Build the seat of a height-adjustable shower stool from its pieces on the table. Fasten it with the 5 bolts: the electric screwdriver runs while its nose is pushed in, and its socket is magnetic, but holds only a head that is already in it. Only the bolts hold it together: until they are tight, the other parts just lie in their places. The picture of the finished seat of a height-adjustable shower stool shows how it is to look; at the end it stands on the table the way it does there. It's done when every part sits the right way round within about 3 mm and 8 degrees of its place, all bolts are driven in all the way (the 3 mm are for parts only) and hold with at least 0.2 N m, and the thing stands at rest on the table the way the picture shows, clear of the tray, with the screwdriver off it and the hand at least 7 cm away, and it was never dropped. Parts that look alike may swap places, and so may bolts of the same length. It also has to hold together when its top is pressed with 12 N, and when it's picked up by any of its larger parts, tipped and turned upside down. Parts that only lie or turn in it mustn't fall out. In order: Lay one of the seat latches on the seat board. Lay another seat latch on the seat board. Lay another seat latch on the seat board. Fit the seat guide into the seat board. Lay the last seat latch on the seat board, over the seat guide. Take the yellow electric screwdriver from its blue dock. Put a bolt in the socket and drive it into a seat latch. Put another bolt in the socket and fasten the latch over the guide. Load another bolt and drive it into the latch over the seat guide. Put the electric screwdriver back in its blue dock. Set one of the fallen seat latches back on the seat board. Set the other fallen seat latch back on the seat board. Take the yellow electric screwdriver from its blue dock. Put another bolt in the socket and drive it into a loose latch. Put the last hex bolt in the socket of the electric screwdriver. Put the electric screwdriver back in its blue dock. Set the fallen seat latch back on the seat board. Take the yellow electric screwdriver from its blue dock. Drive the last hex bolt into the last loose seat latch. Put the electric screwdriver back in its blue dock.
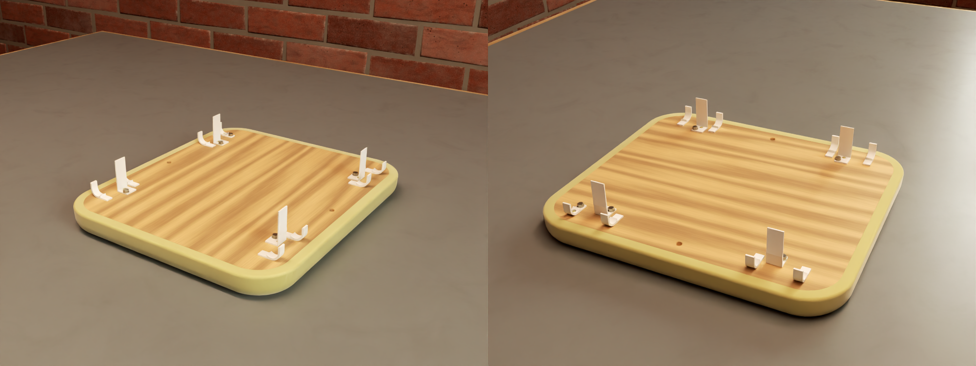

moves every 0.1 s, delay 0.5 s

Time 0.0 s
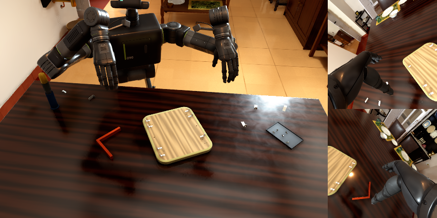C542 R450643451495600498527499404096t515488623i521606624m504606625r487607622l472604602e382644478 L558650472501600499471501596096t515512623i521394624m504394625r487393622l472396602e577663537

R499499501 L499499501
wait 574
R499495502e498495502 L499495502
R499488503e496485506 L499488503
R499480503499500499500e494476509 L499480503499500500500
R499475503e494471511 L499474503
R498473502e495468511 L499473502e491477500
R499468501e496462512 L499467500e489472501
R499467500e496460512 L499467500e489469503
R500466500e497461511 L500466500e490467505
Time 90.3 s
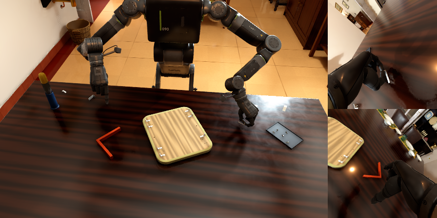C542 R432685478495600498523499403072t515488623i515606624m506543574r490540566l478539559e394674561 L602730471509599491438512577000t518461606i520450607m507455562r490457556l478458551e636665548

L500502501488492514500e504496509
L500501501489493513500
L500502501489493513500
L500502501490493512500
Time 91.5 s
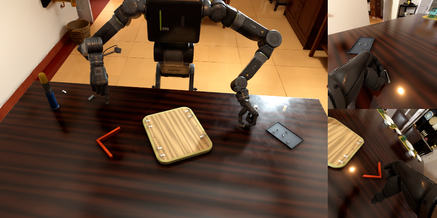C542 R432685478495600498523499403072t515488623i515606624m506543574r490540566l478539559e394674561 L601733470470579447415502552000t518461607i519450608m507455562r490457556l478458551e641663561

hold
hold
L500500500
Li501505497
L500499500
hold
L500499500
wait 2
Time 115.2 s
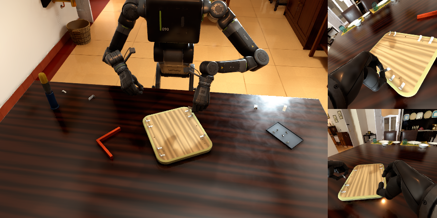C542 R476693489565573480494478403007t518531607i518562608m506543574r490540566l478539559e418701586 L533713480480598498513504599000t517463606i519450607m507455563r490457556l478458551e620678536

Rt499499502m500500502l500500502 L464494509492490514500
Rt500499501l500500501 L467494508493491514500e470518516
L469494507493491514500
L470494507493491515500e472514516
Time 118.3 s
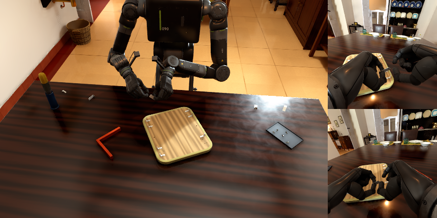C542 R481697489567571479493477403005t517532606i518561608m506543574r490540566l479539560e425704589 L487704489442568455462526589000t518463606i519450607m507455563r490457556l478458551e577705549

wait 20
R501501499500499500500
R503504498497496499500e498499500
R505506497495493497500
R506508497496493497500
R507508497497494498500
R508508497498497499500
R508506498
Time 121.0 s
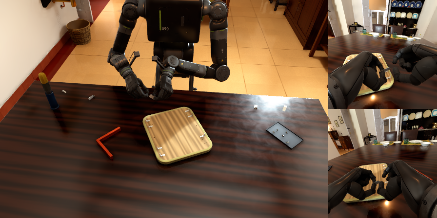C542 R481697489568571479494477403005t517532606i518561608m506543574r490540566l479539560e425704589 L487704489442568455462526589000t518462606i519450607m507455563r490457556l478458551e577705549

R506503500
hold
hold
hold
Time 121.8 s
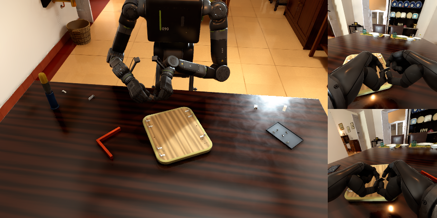C542 R485702488572567481503471404005t517532606i518561608m506543574r490540566l479539560e424703589 L487704489442568455462526589000t518462606i519450607m507455563r490457556l478458551e577705549

Ri501495500
Ri501495500
Rt500501500i501495500
Rt500499500i500496500
Rt500499499i500499499l500500499
Rt500502498i500498498m500500497r500501498l500500498
Rt501507497i501494496r500500497l501500497
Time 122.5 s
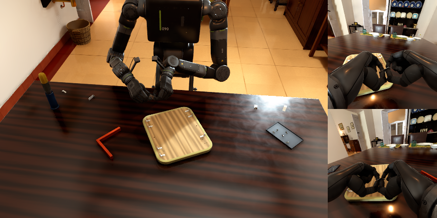C542 R485702488572567481502471404000t517537606i518557608m506543574r490540566l479539560e424703589 L487704489442568455462526589000t518462606i519450607m507455563r490457556l478458551e577705549

Rm500500497r500500497
Rm500500497r500500497l501501497
Rm500500497r500500497
Rm500500497r500500497l500500498
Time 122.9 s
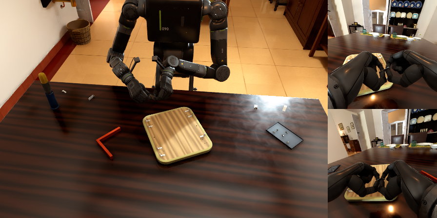C542 R485702488572567481502471404000t517536606i519552608m506543574r490540566l479539559e424703589 L487704489442568455462526589000t518462606i519450607m507455563r490457556l478458551e577705549

Rm500500497r500500497l500500498
Rm500500497l500500498 Lt500497499i500503499
Rm500500497r500501498l500501498 Lt500501500i500500501
Rm500500497 Li500499500
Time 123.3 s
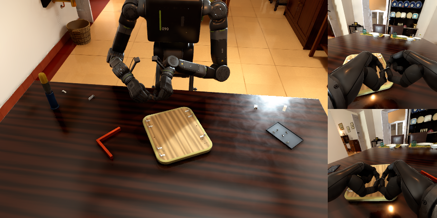C542 R485702488572567482502471404000t517538605i519551607m506543570r490540562l479540556e424703589 L487704489442568455462526589000t518462606i519450607m507455563r490457556l478458551e577705549

Rm500501498r499501498l500501499 Lt500502500i500498500
Rr499501499l500501499 Lt500502500i500498500
Rm500501499 Lt500504500i499497500
Rr500502499 Lt500509500i498488499m500501505r500501502l500501501
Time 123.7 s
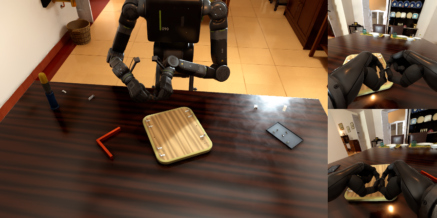C542 R485702488572567482502471404000t517538606i519551607m506543566r491540559l479540553e424703589 L487704489442568455462526589000t518462606i519450608m507455563r490457556l478458551e577705549

Lt499510500i498486499m500501506r500502506l500502505
Lt500506500i499490500m499500506r500502504l500501504
Lt500501500m499500506r500503504l500500504
Ri501495498 Lm500501505r500502504l501501504
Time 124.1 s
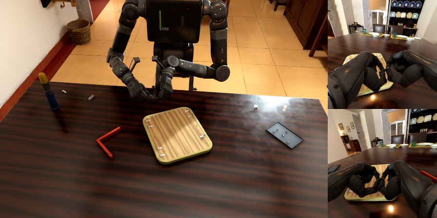C542 R485702488572567481502471404000t517538606i519551607m506544563r490541557l478541552e424703589 L487704489442568455462526589000t517464606i519448608m507455563r490457556l478458551e577705549

Lt500499500m500501504l501501504
Rt501506497 Lm500500502
Ri501495497 Lr500499501
Rt501507497 Lr500499501l500500501
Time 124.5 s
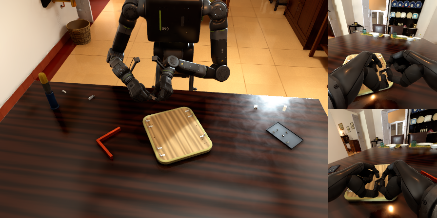C542 R485702488572567481502471404000t517538606i519551607m506545563r490543556l478542551e424703589 L487704489442568455462526589014t517474606i517434607m507456568r490459560l478460555e577705549

Lr500499501
Rt501509496i501492495m500500501 L503499500r500500501
Rt501513493i502488492 L509495504
Rt502514492i502487491 L513492507
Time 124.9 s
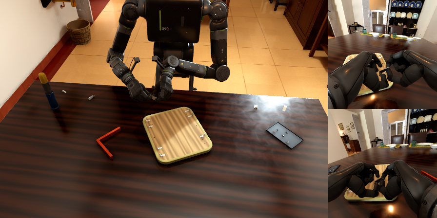C542 R485702488572567481502471404000t518538606i520551607m506545563r490543556l478542551e424703589 L487704489442568455462526589013t517473606i518433608m506457574r490461564l479461559e577705549

L514492506
Rm500500499 L510494504
L506497502
hold
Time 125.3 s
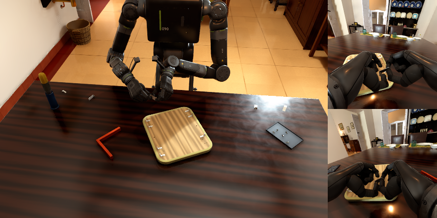C542 R485702488572567481502471404000t518539606i520551608m506545563r490543556l478542551e424703589 L487704489442568455462526589013t517473606i518433608m506456574r490460566l479461560e578705549

hold
hold
hold
hold
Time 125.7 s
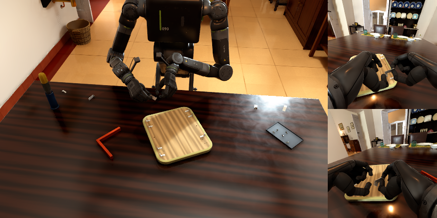C542 R485702488572567481502471404000t517539606i519551608m506545563r490543556l478542551e424703589 L492701491442568455462526589013t517473606i518433608m506456574r490460566l479461560e582705550

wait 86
L506500499501502498500e508496494
L515503498501505493500
R503500499499498501500 L525506496501507489500
R508501499497494503500 L530507494501509486500
R513502498495490505500 L532508493502510485500e537481486
R516502497494487507500 L532509494502510484500
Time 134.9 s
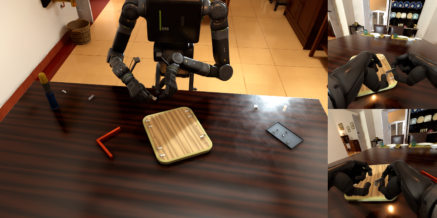C542 R485702488572567481502471404000t517539606i519551608m506545563r490543556l478542551e424703589 L492701491442568455462526589013t517473606i518433608m506456574r490460566l479461560e582705550

R517502497493485507500 L533510494501510484500
R517502498493485507500 L533509495501510484500
R517502499493485508500 L533509495502510484500e534473491
R517502499493485508500 L532508494502510484500
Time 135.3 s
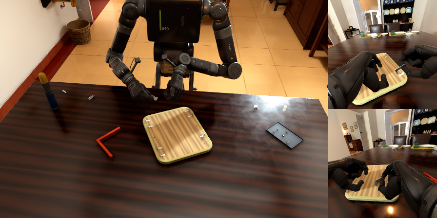C542 R487702488571568484509468406000t517539606i519551608m506545563r490543556l478542551e423703587 L503704490451578462477530593013t517473606i518433608m506456574r490460566l479461560e593701547

R517503498493485508500 L532508494502510484500
R517503498493485507500 L532508495502511484500
R517502498493485507500 L532509495501511484500
R518502499493485508500 L533510495501510484500
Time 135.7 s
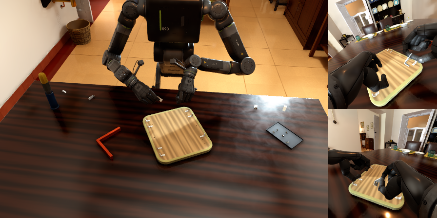C542 R494704487566574491532461413000t517539606i519551608m506545563r490543556l478542551e420701579 L518708488465589470498531595013t517473606i518433608m506456574r490460566l479461560e608692542

R518502499493485508500 L532510496502510484500e520475499
R518502499493485508500i503486490 L532510497502510484500
R517502499493485507500 L532509497501510484500
R517502500493485507500 L532510496501510484500
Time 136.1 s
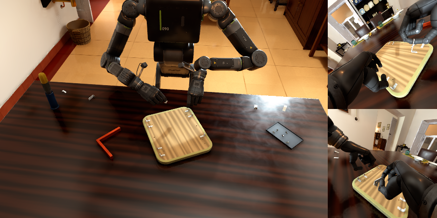C542 R501706487559581497554458427000t517539606i519551608m506545563r490543556l478542551e420699569 L532712486483596476519527594013t517473606i518433608m506456574r490460566l479461560e620680540

R517503500493485507500 L531510495502510485500
R517503500493485508500 L530510495502510485500
R517503499493486508500 L524508497501508487500
R517502500493485508500 L518505498501506490500
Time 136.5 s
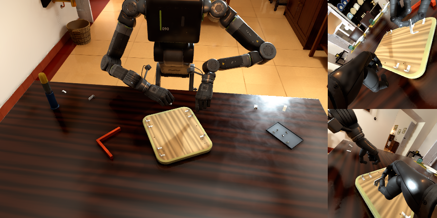C542 R508708487549587500574459446000t517539606i519551608m506545563r490543556l478542551e423696558 L546717484503598479539518590013t517473606i518433608m506456574r490460566l479461560e629670540

R517502500493485507500 L511502499501504494500
R518502500493485507500 L504500500
R518503501493485508500 L500499501500500499500
R517503501493485508500
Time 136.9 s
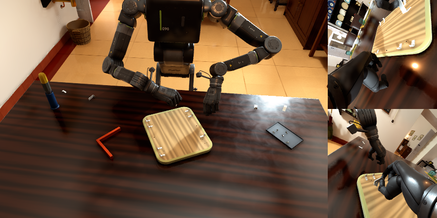C542 R515710486538592501588464468000t517539606i519551608m507545562r490543556l478542551e427694548 L560721482521596480554506584013t517473606i518433608m506456574r490460566l479461560e634663541

R517502500493485507500
R517502500493486507500
R515506501493487507500
R510513501495490505500
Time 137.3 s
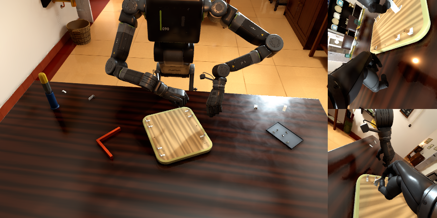C542 R522712486528596499596472492000t517539606i519551608m507545562r490543556l478542551e434690539 L565722481527594479558501581013t517473606i518433608m506456574r490460566l479461560e635660542

R505517501497494503500
R501519501
R499514501
hold
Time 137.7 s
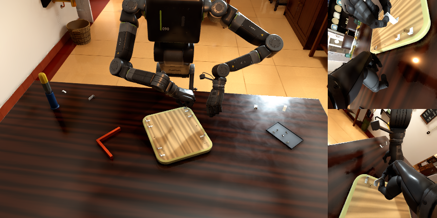C542 R529713486517598494598484515000t517539606i519551608m507545562r490543556l478542551e442685531 L565722481528594480558501581013t517473606i518433608m506456574r490460566l479461560e635661542

hold
R500499501
hold
hold
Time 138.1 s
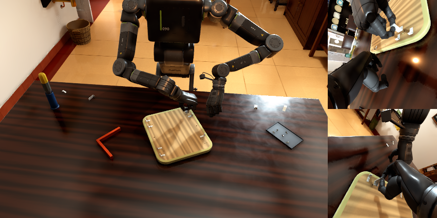C542 R531720485514599491597489523000t517539606i519551608m507545562r490543556l478542551e446685529 L565722481528594480558501581013t517473606i518433608m506456574r490460566l479461560e635661542

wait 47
Ri503486489
hold
hold
hold
hold
hold
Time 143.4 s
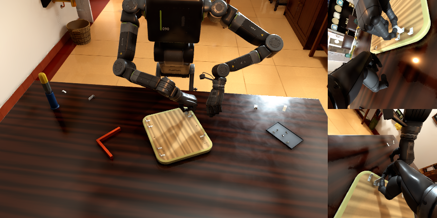C542 R531722486514599491597489523000t518539606i519551608m507545562r490543556l478542551e446685530 L565722481528594479558501581013t517473606i518433608m506456574r490460566l479461560e635661542

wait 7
R500500500
R501503500499501499500
R501503500
R500501500499500500500
hold
hold
hold
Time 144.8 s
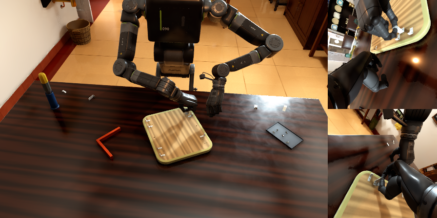C542 R531722485514599491597488523000t518539606i520551608m506545562r490543556l478542551e447685530 L564722481528594479558501581013t517473606i518433608m506456574r490460566l479461560e635661542

hold
hold
R499499501
hold
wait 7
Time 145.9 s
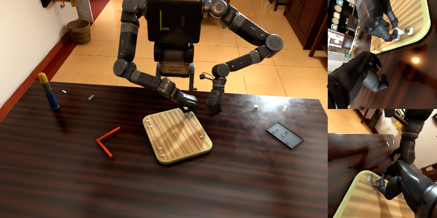C542 R531723485514598490597488522000t518539606i520551608m506545562r490543556l478542551e447686530 L565722481528594479558501581013t517473606i518433608m506456574r490460566l479461560e635661542

hold
hold
Rt502514492
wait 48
R499500500
hold
R499500500t502513493
hold
R499500501
R500500501
hold
hold
R499500501
hold
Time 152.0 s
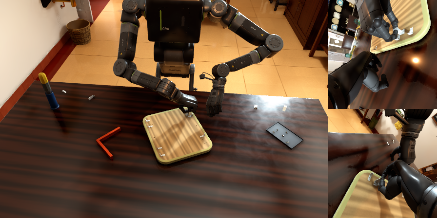C542 R531723485514598490597488522000t518539606i520551608m506545562r490543556l478542551e447686530 L565722481528594479558501581013t517473606i518433608m506456574r490460566l479461560e635661542

R499500500
R499500500
R499500501500501500500
hold
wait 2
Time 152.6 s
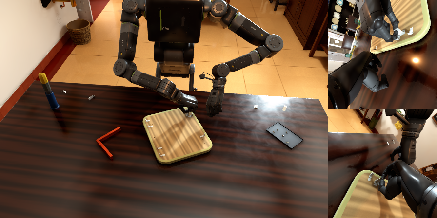C542 R532724485514598490597488522000t518539606i520551608m506545562r490543556l478542551e447686530 L565722481528594479558501581013t517473606i518433608m506456574r490460566l479461560e635661542

hold
hold
hold
hold
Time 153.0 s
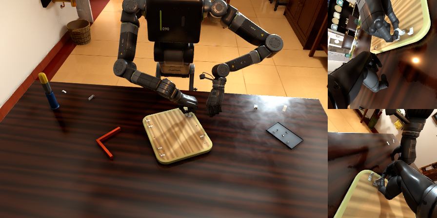C542 R531724485514599490597489522000t518539606i520551608m506545562r490543556l478542551e447686531 L565722481528594479558501581013t517473606i518433608m506456574r490460566l479461560e635661542

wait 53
Rt502510495i503489491
R500499500t501508496i502491493
Rt501504498i501495496
Rt500501500i500499500
Rt500499500i500501500
Rt500498500i500502501
Rt500498500i500502500
Rt500497500i500502500
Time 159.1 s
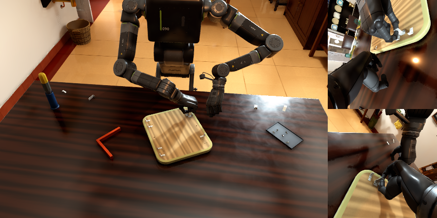C542 R532724485514599490597489522000t518539606i519551608m507545562r490543556l478542551e447686530 L564722481528594479558501581013t517473606i518433608m506456574r490460566l479461560e635661542

Rt500498500i500503500m500500501r500499501l500500501
Rt500501500i499504500m500499506r500498504l501498503
Rt500498500i499506500r500499503l501498505
Rt500497500i499506500m500500506r500499506l500499504
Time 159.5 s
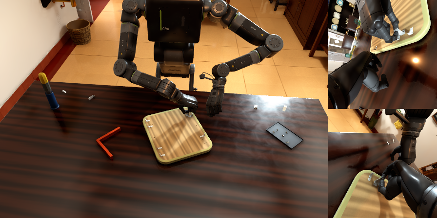C542 R532724485514599490597489522000t517537607i519552609m506545562r490543556l478542551e447686530 L565722481528594479558501581013t517473606i518433608m506456574r490460566l479461560e635661542

Rm500500502l500499502
Rm500500502r500499505l500500502
Ri500501499m500500502r500500502
Rr500500502l500500502
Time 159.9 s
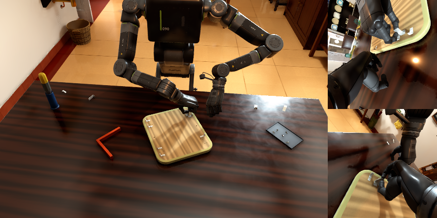C542 R532724485514599490597489522000t517536607i519556608m507544566r490541559l479540553e447686530 L565722481528594479558501581013t517473606i518433608m506456574r490460566l479461560e635661542

Rm500500502l500500502
Rm500500502
Rm500500502
Rm500500502
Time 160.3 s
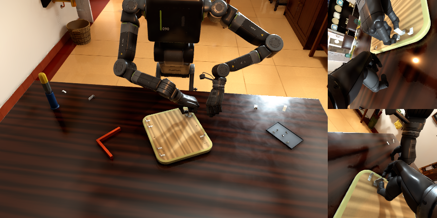C542 R532724485514599490597489522005t517533607i518561608m507544570r490540564l479539557e447686530 L565722481528594479558501581013t517473606i518433608m506456574r490460566l479461560e635661542

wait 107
R499494501 L506500503498499499500t500499500
R499485501 L519501508497497497500
R499476500 L532501513495496495500i500502499
R499471500 L540500515494495493500t500496499i500505498m500500498r500499499l500500498e518479522
R499471500 L545500517493494492500t501493498i501508497m500500497r500500497l501500497
R499477500 L547500518493493492500t501489496i502510496m500500497r500500497
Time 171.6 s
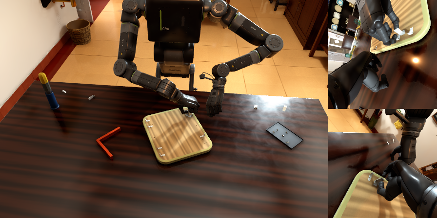C542 R532724485514599490597489522006t517532607i518562608m507544574r490540566l478540559e447686530 L565722481528594479558501581013t517473606i518433608m506456574r490460566l479461560e635661542

R499485500 L546502518493493492500t501493498i501506498m500500497r500500497l501499497
R499492500 L546503517493494491500t500505502i499495503m500500502r500500502l500500502
L545503516493494491500t499507503r500500502
L545503516493493492500l500500502
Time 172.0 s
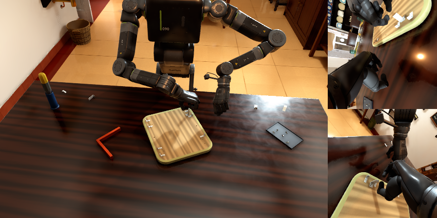C542 R532716485514598490597489521006t517532607i518562608m507544574r490540566l478540559e446684528 L577723485535590475554503584010t517471606i518435607m506456574r490460566l479461559e641655549

L545502517493493492500t500501501i500499501m500500502r500500502l500500501
L545501516494494492500l500500501
L545500515494494492500t500499500i500502500r500500501
L543501515493494492500t500496498i500505498m500500498r500500498l500500499
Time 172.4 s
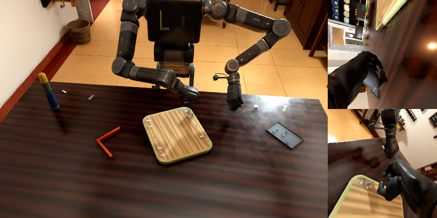C542 R531709485514598490597489521006t517532607i518562608m507544574r490540566l478540559e446682526 L597723493548583470546506589000t518464604i519442605m506457571r490460563l479461556e647646559

L537501514494494493500t500493497i501506497m500500497r500500497l501500497
L527501510496496495500t500500501i500499500m500500501r500500501l500500501
L516500506498498496500l500500502
L506500503499499498500
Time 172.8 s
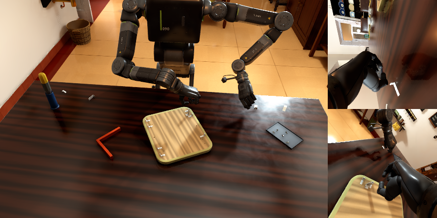C542 R531709485514598490597488521006t517532607i518562608m507544574r490540566l478540559e446681526 L617724499559573467539510592007t518469606i518437608m506457574r490460566l479461559e649638565

hold
hold
hold
hold
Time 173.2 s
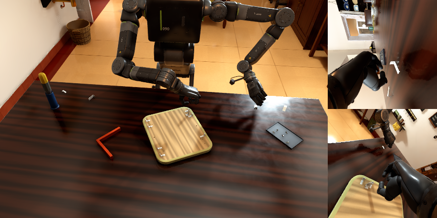C542 R532709485514598490597489521006t517532607i518562608m507544574r490540566l478540559e446681526 L633725505568565466533515593000t518464605i519441606m506457572r490460564l479461558e650633567

hold
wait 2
L500499500
hold
hold
